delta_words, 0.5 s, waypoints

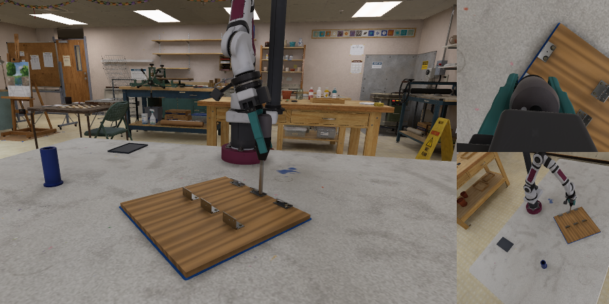R 90 154 646, 30 95 -13, -37 0 -93, 38. Camera 295, 0 26 97, 100 -2 0

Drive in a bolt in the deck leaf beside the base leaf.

R left 1 up 2 close 10
